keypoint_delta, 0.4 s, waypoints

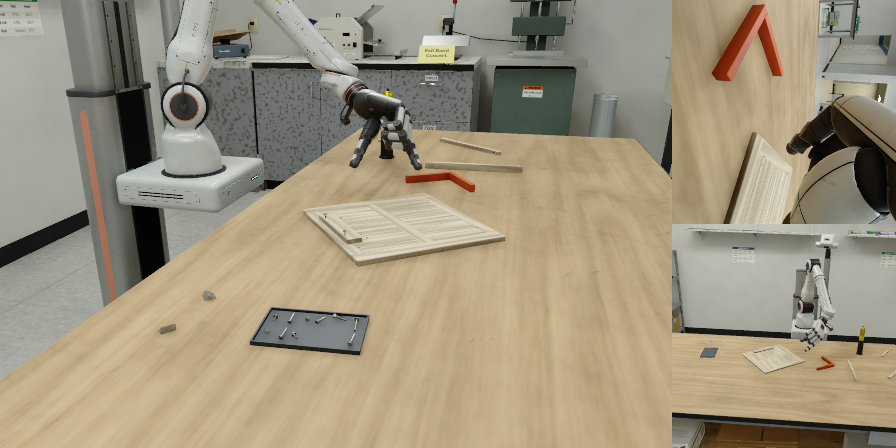R 117 323 1315, -9 64 -77, 100 2 -10, 90, tips 22 -10 177, 21 140 179, 9 62 104, -14 57 92, -30 56 83. Base. Camera 1167, 0 34 94, 100 1 0

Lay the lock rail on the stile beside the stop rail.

R554366549503528524509501502t500497500i500506498m499500502r500500502l500500502
